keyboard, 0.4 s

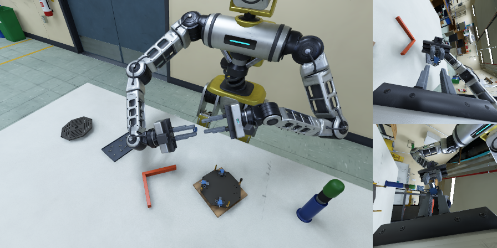R 37 462 465, 94 -34 -4, -27 -81 52, 14. L 87 462 489, -94 34 5, -26 -80 54, 27. Base. Camera 658, 3 68 73, 100 -4 0

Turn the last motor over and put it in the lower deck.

R> x14 L> a22 f10 w2 k2 e1
